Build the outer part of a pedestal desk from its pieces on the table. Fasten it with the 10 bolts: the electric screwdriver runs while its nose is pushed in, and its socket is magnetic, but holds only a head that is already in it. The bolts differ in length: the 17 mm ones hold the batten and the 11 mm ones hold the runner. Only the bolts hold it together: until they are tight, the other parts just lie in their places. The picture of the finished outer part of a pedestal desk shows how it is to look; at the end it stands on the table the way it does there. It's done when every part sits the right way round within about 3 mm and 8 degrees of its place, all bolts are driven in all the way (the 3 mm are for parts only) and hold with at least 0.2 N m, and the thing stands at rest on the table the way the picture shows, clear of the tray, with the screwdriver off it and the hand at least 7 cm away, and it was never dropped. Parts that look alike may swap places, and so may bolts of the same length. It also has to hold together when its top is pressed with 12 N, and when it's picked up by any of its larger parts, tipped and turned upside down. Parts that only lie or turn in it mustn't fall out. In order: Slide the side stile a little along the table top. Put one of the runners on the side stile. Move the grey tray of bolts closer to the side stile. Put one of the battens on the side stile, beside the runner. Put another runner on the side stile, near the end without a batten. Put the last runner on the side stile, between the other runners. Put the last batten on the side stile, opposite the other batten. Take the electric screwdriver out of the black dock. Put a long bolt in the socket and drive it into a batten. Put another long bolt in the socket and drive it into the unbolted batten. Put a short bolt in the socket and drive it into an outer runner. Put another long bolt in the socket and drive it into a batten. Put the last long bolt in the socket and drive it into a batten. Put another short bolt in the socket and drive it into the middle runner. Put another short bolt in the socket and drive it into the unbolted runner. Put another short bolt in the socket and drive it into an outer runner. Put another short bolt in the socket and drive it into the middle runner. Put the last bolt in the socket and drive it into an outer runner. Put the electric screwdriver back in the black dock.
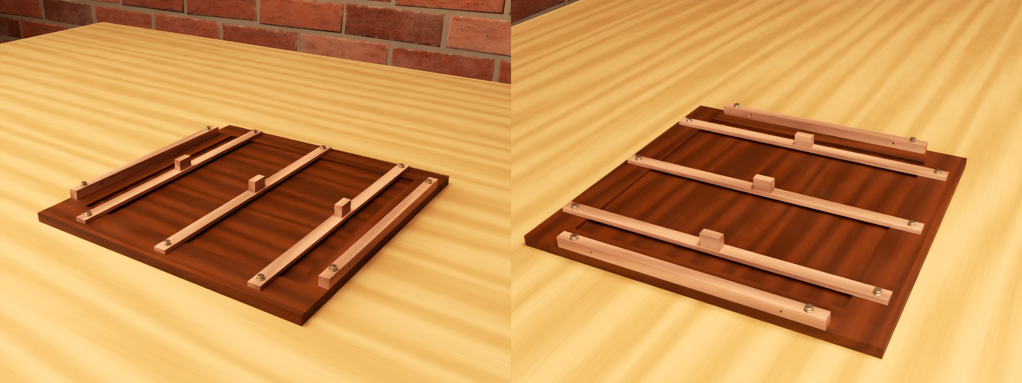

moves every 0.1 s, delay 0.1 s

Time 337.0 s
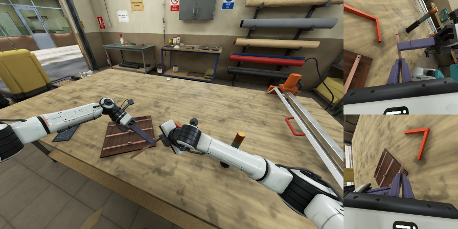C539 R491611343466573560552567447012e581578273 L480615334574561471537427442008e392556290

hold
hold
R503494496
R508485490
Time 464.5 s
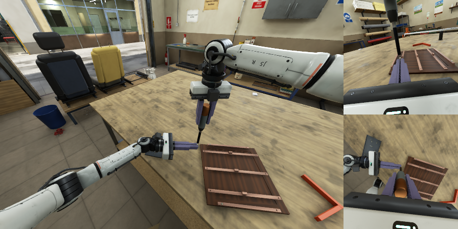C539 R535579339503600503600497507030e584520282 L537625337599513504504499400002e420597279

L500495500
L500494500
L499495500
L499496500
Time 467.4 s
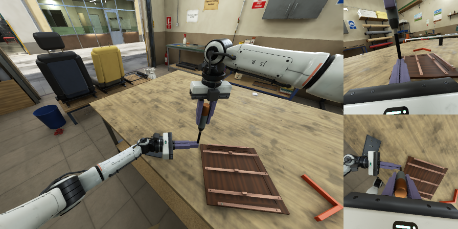C539 R535579339503600503600497507030e583520282 L538621337600504504504499400001e422599277

L500500500
hold
R500499500501500500500
hold
hold
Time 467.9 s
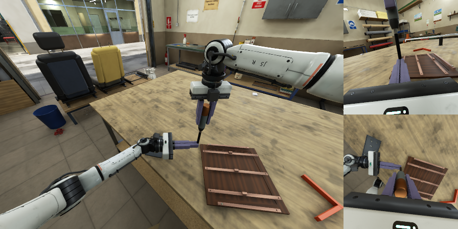C539 R535579339503600503600497507030e584520282 L538621338600504504504499400001e422599277

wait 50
L500500500500500500514
L500500500500500500509
hold
hold
L499500500
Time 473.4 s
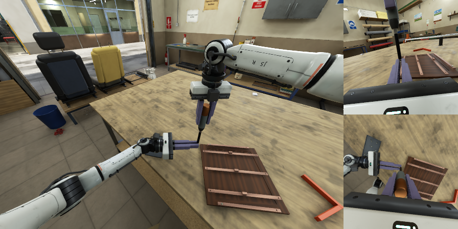C539 R535579339503600504600497507030e584520282 L538621338600504504504499400015e422599277

L493502499
L486503499
L483503499
R500500500 L483503500500500501500
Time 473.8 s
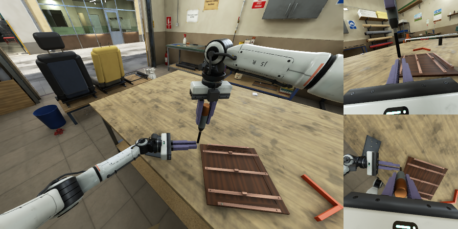C539 R535579339503600504600497507030e584519282 L535622337600504504504499400010e420599276

R507506500 L484505503501500507500
R515514501 L483506507501501514500
R524523505 L478507511501501522500
R529529509 L471510514502501528500
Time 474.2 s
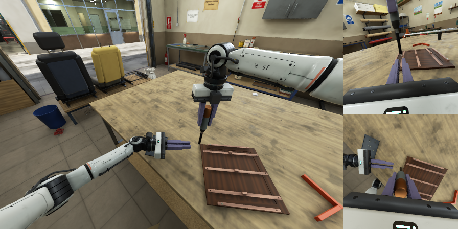C539 R537581339503600504600497507030e587521281 L528624338599512504504500400010e413595278

R524526508 L466511515502501531500
R516519504 L465511515501502531500
R508513502 L465510515501502531500
R503511500 L464509515501502532500
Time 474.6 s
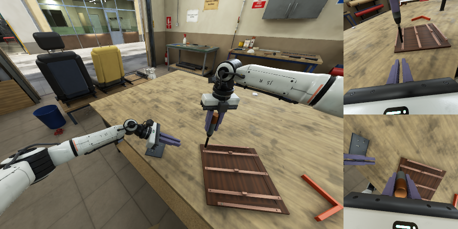C539 R548593342502600504600497507030e591527280 L514629344586552503501504400010e403575289

R500507501 L463507515500502532500
R500505500 L463507515500503531500
L462507515500503531500
R500500500 L462506514499503531500
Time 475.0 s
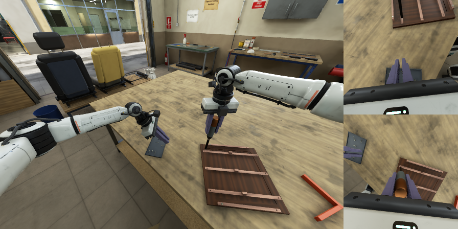C539 R549597343503600504600497507030e592529281 L496633351552585502496504400010e407560299

L464506512499504530500
L468508510499504528500
L480512506499502518500
L493515502
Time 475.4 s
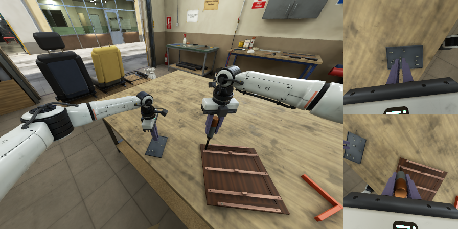C539 R549598343503600504600497507030e592529281 L476636358504600499489499401010e420553306

L499512499
L501504499
hold
hold
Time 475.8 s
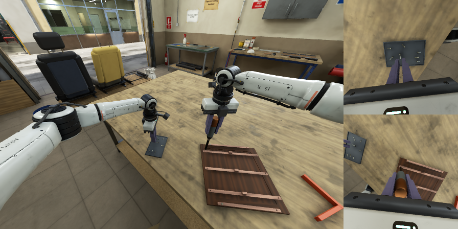C539 R549598343503600504600497507030e592529281 L473640358499600498489498401010e423554307

hold
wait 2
L500500500500500501500
hold
hold
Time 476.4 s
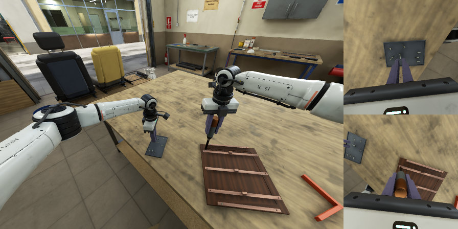C539 R549598343503600504600497507030e592529281 L474640358498600498489498401010e424554307

hold
hold
hold
hold
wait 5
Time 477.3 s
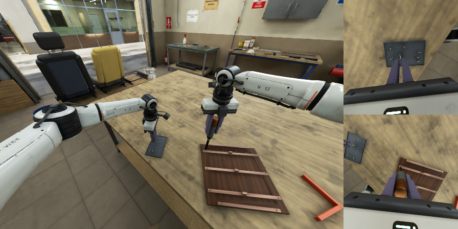C539 R549598343503600504600497507030e592529281 L474640358498600498489498401010e424554307

hold
hold
hold
hold
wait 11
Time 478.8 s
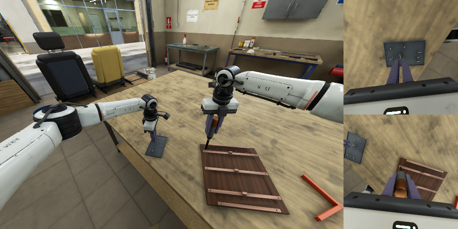C539 R549598343503600504600497507030e592529281 L474640358498600498489498401010e424554307

hold
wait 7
R500500500
R500502501
R500503501
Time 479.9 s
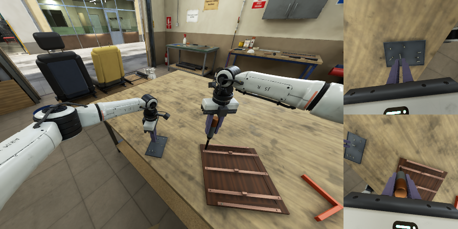C539 R549598343503600504600497507030e592529281 L474640358498600498489498401010e424554307

R500502501
R500502501
hold
R500501500
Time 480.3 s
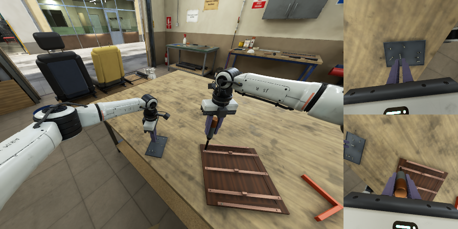C539 R549600343503600504600497507030e591530281 L474640358498600498489498401010e424554307

R500501500
R500502500 L501503499
R500501500 L504509499
R500501500 L504512499
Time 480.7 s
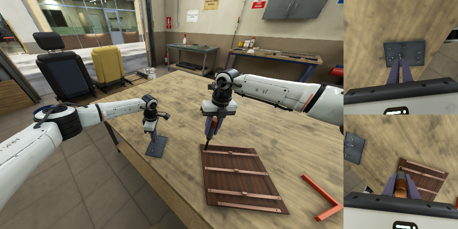C539 R549600343503600504600497507030e591531281 L474640358498600498489498401010e424554307

R500502499 L503510500
R500503499 L501507500
R500503500 L500505500
L499504500
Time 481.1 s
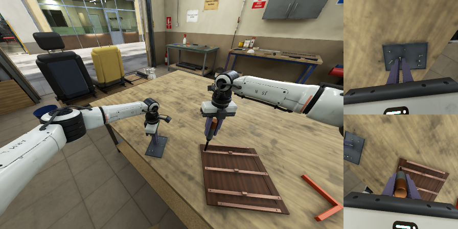C539 R549602343503600504600497507030e592531281 L475645358498600498489498401010e426556307

R499500500
hold
hold
L500500500500501500503
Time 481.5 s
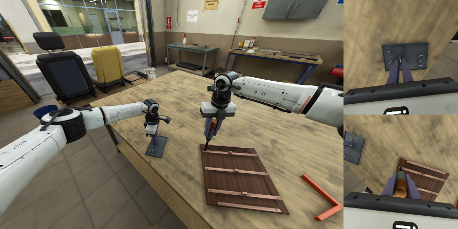C539 R549602343503600504600497507030e591532281 L475646358498600498489498401010e426557307

L500500500500501500503
L500500500500500500503
L500500500500500500503
L500500500500500500495
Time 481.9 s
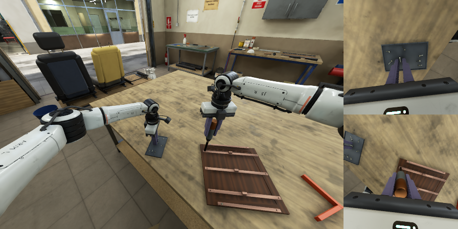C539 R549602343503600504600497507030e591532281 L475646358498600498488498401013e426557307

L500500500
hold
hold
hold
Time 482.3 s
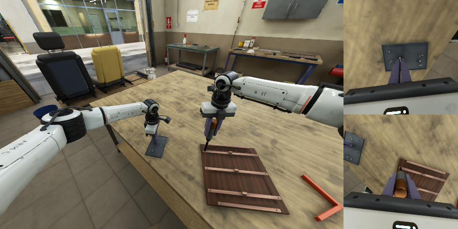C539 R549602343503600504600497507030e591532281 L475646358498600498488498401004e426557307

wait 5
R500500499 L501500500
R501502498 L502500500
R501505498 L503500500
R501507498 L502500500
R501507498 L502501500
